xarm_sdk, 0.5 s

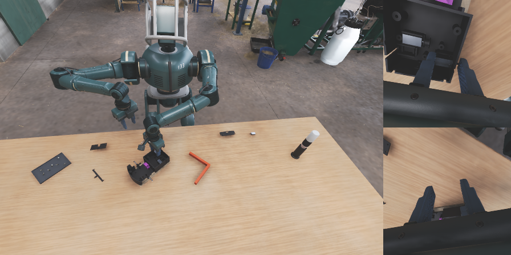R 340 -230 151, 0 0 -100, -64 77 0, 42. L 452 -110 45, 1 0 -100, -80 -61 0, 37. Base. Camera 1002 -57 863, -64 15 -75, 16 99 6
right.set_servo_cartesian([339.6, -229.7, 151.2, 179.9, 0.1, -140.4])
right.set_gripper_position(324)
left.set_servo_cartesian([452.0, -109.7, 44.8, -179.7, -0.2, -52.7])
left.set_gripper_position(286)
base.move(0.0, 0.0, 0.0)

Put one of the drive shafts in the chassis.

right.set_servo_cartesian([339.3, -229.9, 150.9, 179.9, 0.1, -140.4])
left.set_servo_cartesian([451.9, -108.9, 41.5, -179.8, -0.2, -52.7])
left.set_gripper_position(249)
base.move(0.0, -0.2, 0.0)
